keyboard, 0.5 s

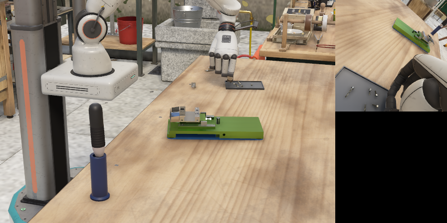R 240 633 2085, 0 100 0, -16 0 -99, 0, tips 24 57 155, 27 73 157, 10 63 95, -14 58 85, -30 58 77. Base. Camera 1415, 0 34 94, 100 0 0

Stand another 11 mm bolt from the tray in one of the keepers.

> d3 r52 s55 q1 index 0 1 1
